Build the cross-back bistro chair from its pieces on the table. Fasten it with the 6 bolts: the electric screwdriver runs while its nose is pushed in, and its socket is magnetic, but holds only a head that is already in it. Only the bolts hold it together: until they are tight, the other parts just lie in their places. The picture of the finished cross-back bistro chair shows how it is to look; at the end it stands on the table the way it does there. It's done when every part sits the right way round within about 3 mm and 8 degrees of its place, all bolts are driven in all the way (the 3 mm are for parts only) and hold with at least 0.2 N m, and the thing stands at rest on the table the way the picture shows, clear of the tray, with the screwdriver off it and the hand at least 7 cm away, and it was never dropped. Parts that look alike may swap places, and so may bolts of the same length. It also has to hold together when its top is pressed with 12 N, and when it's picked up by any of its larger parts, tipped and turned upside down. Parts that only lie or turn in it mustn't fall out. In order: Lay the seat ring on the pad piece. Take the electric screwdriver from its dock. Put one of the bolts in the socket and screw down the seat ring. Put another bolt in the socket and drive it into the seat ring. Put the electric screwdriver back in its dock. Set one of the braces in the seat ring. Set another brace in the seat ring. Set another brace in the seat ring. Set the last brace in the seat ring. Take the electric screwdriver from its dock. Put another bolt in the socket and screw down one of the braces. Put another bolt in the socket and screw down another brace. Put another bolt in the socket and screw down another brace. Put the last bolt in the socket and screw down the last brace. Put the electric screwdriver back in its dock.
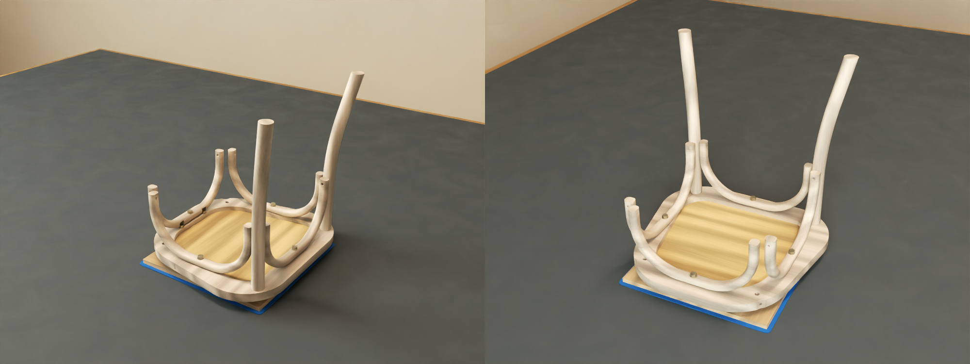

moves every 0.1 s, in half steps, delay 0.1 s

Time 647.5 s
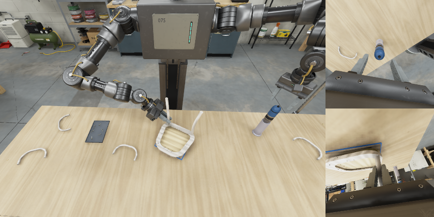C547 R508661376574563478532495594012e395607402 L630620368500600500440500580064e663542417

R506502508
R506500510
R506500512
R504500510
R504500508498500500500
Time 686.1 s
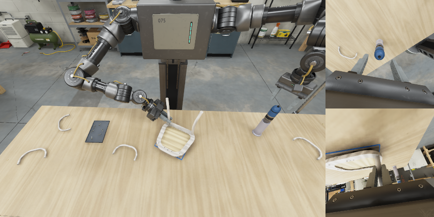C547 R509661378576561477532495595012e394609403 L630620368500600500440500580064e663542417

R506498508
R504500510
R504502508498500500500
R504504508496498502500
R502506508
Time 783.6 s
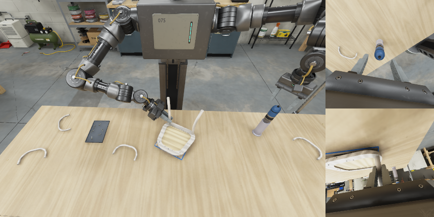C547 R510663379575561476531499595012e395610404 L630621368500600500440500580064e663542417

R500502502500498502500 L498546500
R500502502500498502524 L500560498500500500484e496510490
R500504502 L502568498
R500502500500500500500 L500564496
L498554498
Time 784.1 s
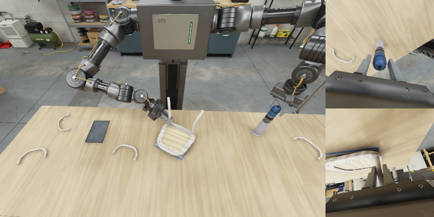C547 R510664379575562476531500595032e395611404 L629635367500600500440500580048e661545414

R496498500 L498544500
R488492504 L500528500
R476484508498498502500 L500516500
R458480507496496506500
R438482507492490512500 L500502500500500500460
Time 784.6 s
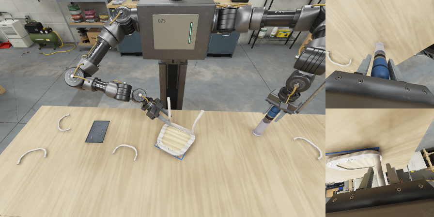C547 R506661380574562476530502596036e391608405 L629642367500600500440500580048e661548412

R414492504486482522500 L500498500500500500460
R396500504481472532500e448428513 L498498500500500500460
R384510506479466538500 L500498500500500500465
R378516508477462542500
R376518510479458542500
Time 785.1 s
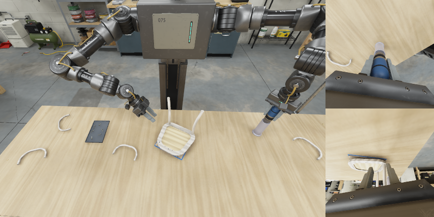C547 R481662382562576481505521598036e379593410 L629642367500600500440499580035e661548412

R378512510481456542473e464440517
R382512510483456540500
R386512508485456538500
R384510506489454538500
R380508504491452538500
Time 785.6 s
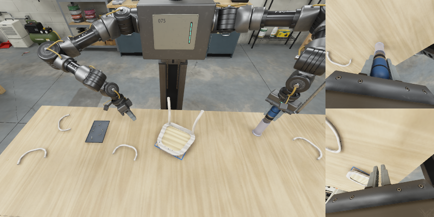C547 R452664384541591488461529587009e371581416 L629642367500600500440499580035e661548412

R374512504493450538500e484460516
R372516506495450538500
R370516503497448538500
R374516504501448536500
R384514500503452532500
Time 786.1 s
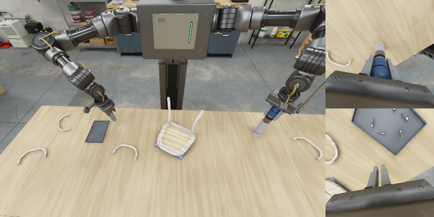C547 R421667384515599496422514561009e367574421 L629642367500600500440499580035e661548412

R400512498503458526500
R424510499504468520500
R450508501504480514500
R474504501502490508500
hold
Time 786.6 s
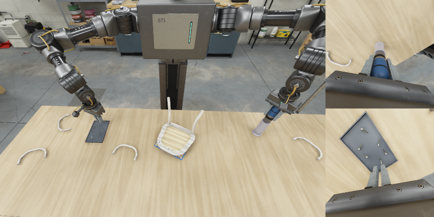C547 R405670384500600501409500541009e366573422 L629642367500600500440499580035e661548412

hold
hold
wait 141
R500502500 L498494500
R500508500 L498486500
R500518500 L498466500
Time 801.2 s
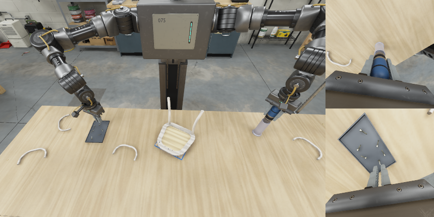C547 R405670384500600501409500541009e366573421 L629641367500600500440500580035e661547412

R500528500 L500438500
R500530502 L500416502
R500524504e502506496 L498404504
R500512504 L496406504e498458516
R500504500 L498410502e492446514
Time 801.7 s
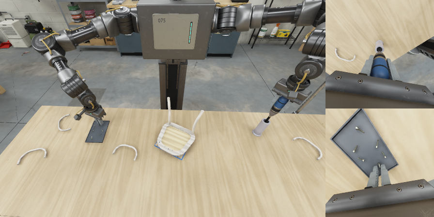C547 R405676384500600501409500541009e367575420 L629622367500600500440500580035e662541416

R498502502 L500424500e490444512
R498502502 L502444500
L500466500e494472506
L500484502
hold
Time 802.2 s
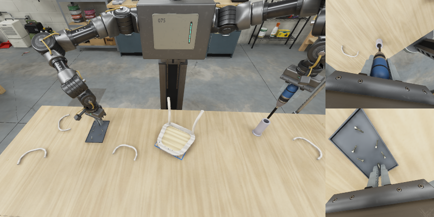C547 R405676385500600501409500541009e367575420 L629610367500600500440500580035e660532418

L500498500
R500500500500500500491
hold
hold
hold
hold
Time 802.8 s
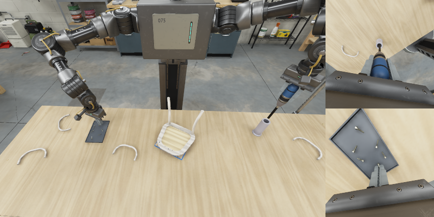C547 R405676385500600501409500541002e367575420 L629610367500600500440500580035e660532418

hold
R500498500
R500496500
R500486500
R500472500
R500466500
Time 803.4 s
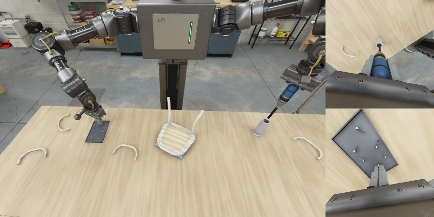C547 R405674385500600501409500541002e367574421 L629610367500600500440500580035e660532418

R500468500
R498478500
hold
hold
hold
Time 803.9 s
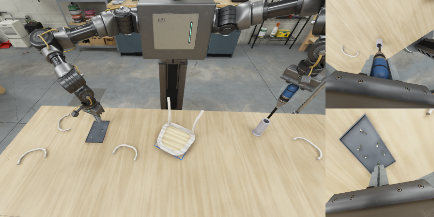C547 R405669384500600501409500541003e366572421 L629610367500600500440500580035e660532418

hold
hold
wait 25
L498498502
R506494500498496496500 L488498506500502500500
R518490496498492492500 L474498513500506500500
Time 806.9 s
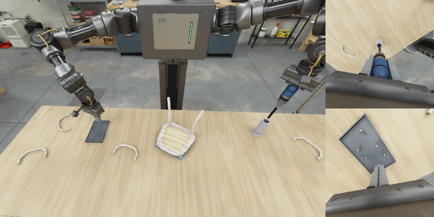C547 R405669384501600500408500540002e366572422 L628610368500600500440500580035e660532418

R546484491494480482500 L451496529500510500500
R574482485493466472500 L433494543500514500500
R596482484487456462500 L415492552500518500500
R606482482483452456500 L403492556500522500500e474470479
R608482482479450454500e498510506 L395494554500524502500
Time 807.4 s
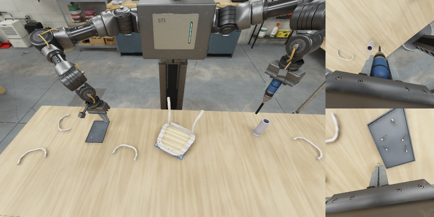C547 R420665381521598497404521517001e366572422 L614610376500600500449500586035e658530417

R612480482475450454500 L391496548502526502500
R616476478469450453500 L393496530502528502500
R620474478463450451500 L396498514502530500500e423456430
R618474478459454451500 L394496502500534500500
R612476480457458453500 L388494496500536500500
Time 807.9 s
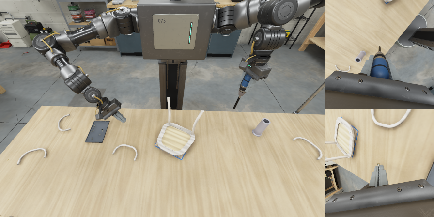C547 R451659376562578492425556464001e367578421 L587609384501600500473500596035e641518401

R612476480455462455500 L384494496500536502500e395468432
R614474478451466457500 L382494494500536502500
R618474476447470455500 L384492496500536502500
R618478480443472455500 L384488498500536502500e387476456
R612478478441476455500 L386486498500534500500
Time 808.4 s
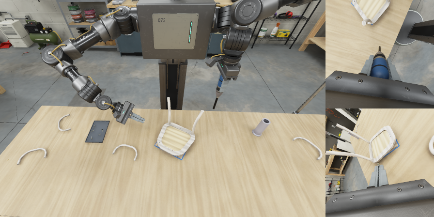C547 R479653371588546488462553424001e374592416 L559608382500600500504500600035e614512386

R606476478441480457500 L390488492500532500500
R600476478443486459500e561574471 L396490480500528500500
R600478480443492461500 L397490464500526502500
R598480482443496461500 L397492448500524502500e402500486
R590482486447498463500 L399496440500520502500
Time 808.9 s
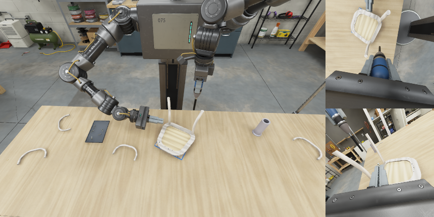C547 R504648366599507486485518403001e389610409 L533606376500600501527499596035e589510380

R568486491461500471500 L409498440498518500500
R540490495474502483500 L421498448498516500500
R518494496488502492500 L441496463498512500500
L458496477498508502500
L478496488
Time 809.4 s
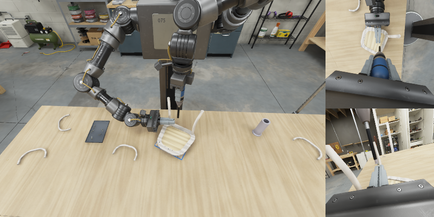C547 R514646364599489487487500401001e399619408 L515606365500600500539500592035e571512378

hold
L500498500500500500500
hold
hold
hold
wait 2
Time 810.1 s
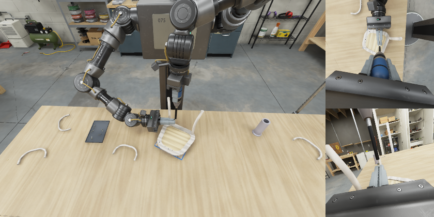C547 R514646364599490487487500401001e399619408 L514606364500600500539500592035e570512378

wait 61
R504496498
R506494498500500502500
R508494498
R506494500
R504490500
R502486500
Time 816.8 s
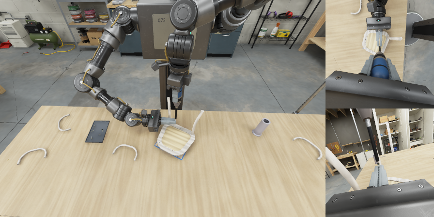C547 R515645364599490487487500401001e400618407 L514606364500600500539500592035e571512378

R502490500
R504496500
R506498500
R504498500500500506500
R500498500502500518500
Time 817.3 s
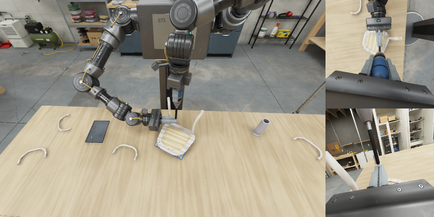C547 R516643364599491487487500401001e399617406 L514606364501600500539500592035e570512379

R496498502503500530500
R496500502505498534500
R496500504503498528500 L500500500500492502500
R496500502502500516500 L500500500500474502500
L500500498500452502500
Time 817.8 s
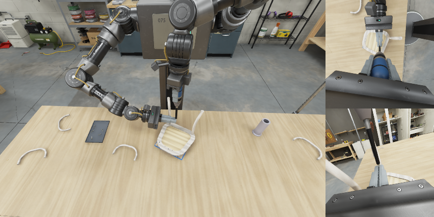C547 R515643364598514487487500401001e395607402 L514606364501600500536500593035e570513378

L500500500500436500500
L498498500500426500500
L498498500498424500500
L498498500500422500500e504510496
R500500502e500496496 L500498500500424502500
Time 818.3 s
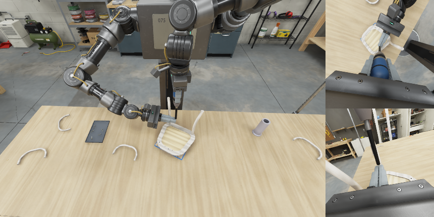C547 R514643364598515487487500401001e395607402 L514606364501600500481500598035e571516376

L500498500500424502500
L502496500498428500500
L502498500498448500500
R500498500 L500498500498484500500
L500498500500518500500
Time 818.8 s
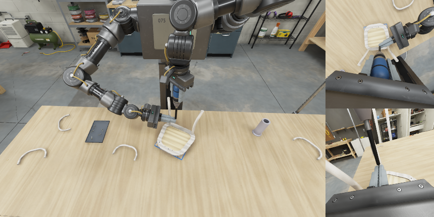C547 R514643364598515487486500401001e395606401 L514606364500600500433500574035e572518375

L500498500500534500500
L500498500498540500500
L500500500498538500500
L500500500498530500500
L500498500500518500500
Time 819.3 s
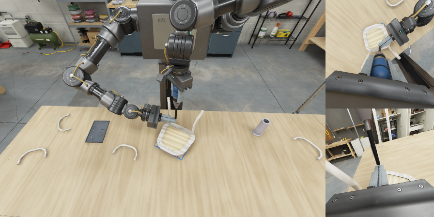C547 R514643364598515486486500401002e395606401 L514606364500600500455500589035e572517376

L500498500
hold
hold
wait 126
R502498502500498500515
R502498502500498500510
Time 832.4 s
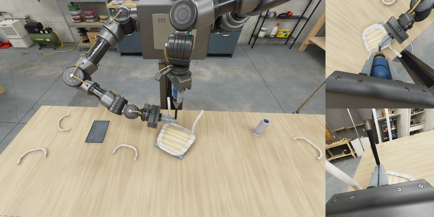C547 R514643364598515487486500401001e395606401 L514606364500600501460499592035e572517376

R500500500500500500500
hold
hold
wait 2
R496500502
R486500502
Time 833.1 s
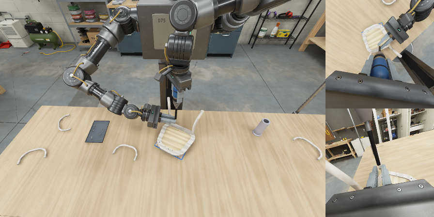C547 R514643364598515487487500401011e395606401 L514606364500600500460500592035e572517376

R468504503504500504500
R446508503510502508500 L500498500
R424516505518504518500 L498502494500498500500
R406522504525506528500 L494510484500494500500
R390526500531508537500 L491528466500490500500
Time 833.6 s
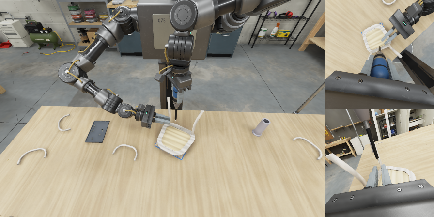C547 R503646365596524487485507401011e385599406 L513606363500600500459500591035e571518375

R382530496535510539500 L491548446500484500500
R382532494535512541500e458428517 L489562430500480500500
R384530494533514541500 L488568422498478500500
R382528496533518541500 L486566422498478500500
R376528498533520543503 L487562430498480502500
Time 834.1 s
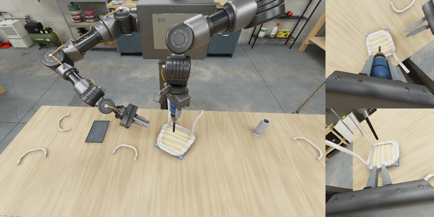C547 R477652364584554488471525407011e376585410 L511618350500600501448499585035e565527372

R376528500531522543500 L489550446498484502500
R376528500529524545500e488450502 L495542466498488500500
R374530498527526545495 L500530484
R370530495527528547500 L502516496
R372530496525528546500 L502504500
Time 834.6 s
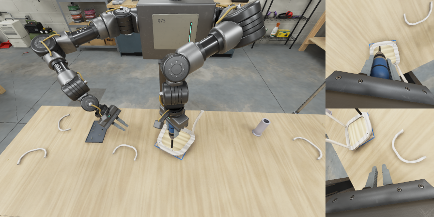C547 R444660363555583492441531425009e371572413 L509631338500600500438500578035e559539369

R370528495521530546500
R376528498517530544500
R384526500515530544500e510482484
R388522500513530542500
R394516498509528540500
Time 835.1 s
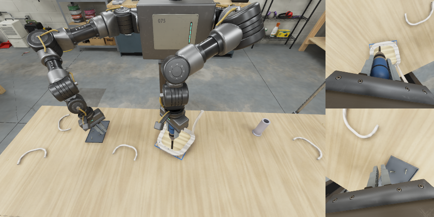C547 R414666363520598498416516448009e373568410 L509632338500600500438500578035e559539369

R416512498507522532500
R444508497504514522500
R472504497502506512500
hold
R500500500
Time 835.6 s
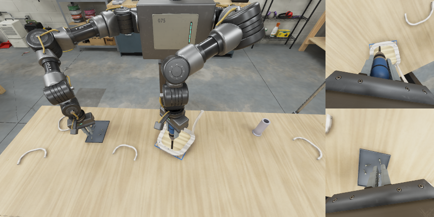C547 R398669362501600500408501460009e374568408 L509632338500600500438500578035e559540369

hold
hold
hold
hold
hold
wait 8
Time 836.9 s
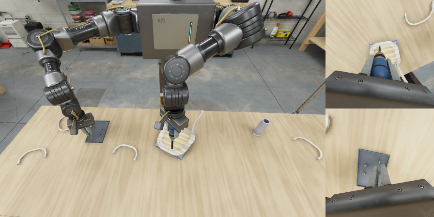C547 R398669362500600500408500460009e374568408 L509632338500600500438500578035e559540369

hold
hold
hold
hold
hold
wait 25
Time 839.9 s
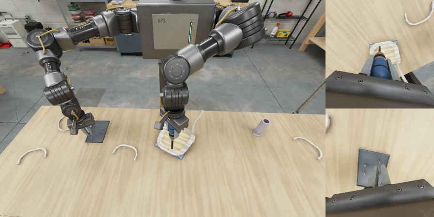C547 R398669362500600500408500460009e374568408 L509632338500600500438500578035e559540369

hold
hold
hold
hold
hold
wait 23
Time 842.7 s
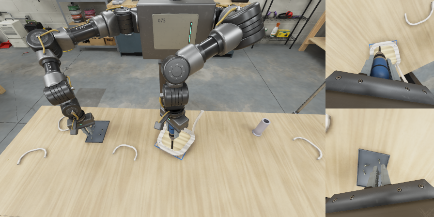C547 R398669362500600500408500460009e374568408 L509632338500600500438500578035e559540369

hold
hold
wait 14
L500500500
L502502500
L502504500
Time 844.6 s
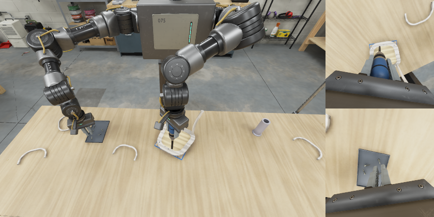C547 R398669362500600500408500460009e374568408 L509632338500600500438500578035e559540369

L504504500
L502504502
L502504502
L500504502
L500502502
